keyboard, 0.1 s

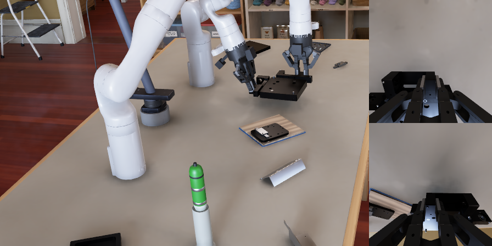R 140 770 1806, 31 94 -15, 46 0 89, 18. L 323 769 1859, 0 100 0, 90 0 -44, 18. Camera 851, -5 44 90, 99 12 0

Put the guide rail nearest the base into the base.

R> a4 s9 e2 x18 L> a2 r1 s16 e2 x18
